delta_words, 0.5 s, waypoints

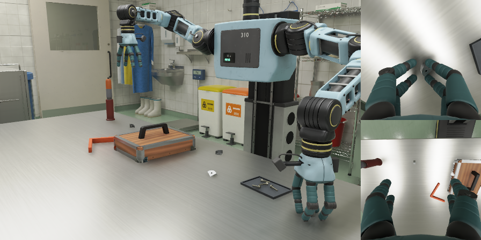R -231 59 1440, 0 100 0, 63 0 -78, 112, tips 19 -66 131, 19 66 131, -19 66 131, -19 -66 131. L 286 350 637, 0 100 0, -4 0 100, 15, tips 19 16 131, 19 -16 131, -19 -16 131, -19 16 131. Base. Camera 366, 0 22 98, 100 1 0

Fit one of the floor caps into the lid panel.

R right 0 tipaway 0 L down 1 away 7 tipaway 0 open 1t500500500i500500500m500500500r500500501 B500500500
